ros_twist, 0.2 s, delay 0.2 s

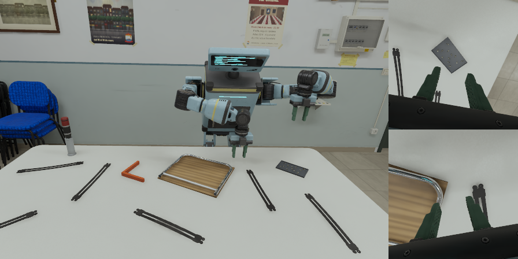R 513 -9 95, -1 0 -100, -6 100 0, 44. L 442 301 276, 0 0 -100, 0 100 0, 44. Base. Camera 1527 -271 654, -92 3 -38, 2 100 2

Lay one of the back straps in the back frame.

right_twist: {linear: {x: 0.021, y: 0.099, z: -0.054}, angular: {x: 0.03, y: 0.03, z: 0.03}}
right_gripper: {position: 0.044}
left_twist: {linear: {x: 0.000, y: 0.000, z: 0.000}, angular: {x: 0.00, y: 0.00, z: 0.00}}
left_gripper: {position: 0.044}
cmd_vel: {linear: {x: 0.000, y: 0.000}, angular: {z: 0.00}}
